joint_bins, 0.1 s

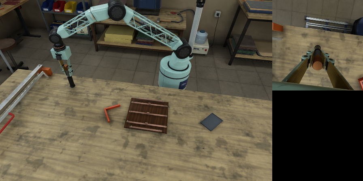R joints 118 52 63 0 65 -68, -442 -865 152, 0 0 -100, 77 64 0, 30. Torso joints 10. Base. Camera 856 -1169 1120, -56 45 -70, 63 78 0

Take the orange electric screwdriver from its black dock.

128 128 128 128 128 128 0 128 128 128 128
